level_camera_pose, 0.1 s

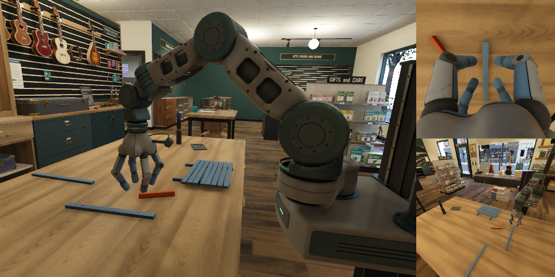R -202 283 632, 0 100 0, -81 0 -58, 56, tips 0 -37 157, 38 0 157, 0 38 157, -38 0 157. Base. Camera 398, 1 21 98, 100 -4 0
R450571408500600500419500442056t500500500i500500500m500500500r500500500 B500500500

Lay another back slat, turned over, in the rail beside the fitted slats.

R449571408500600500419500442056t500501500m500501500
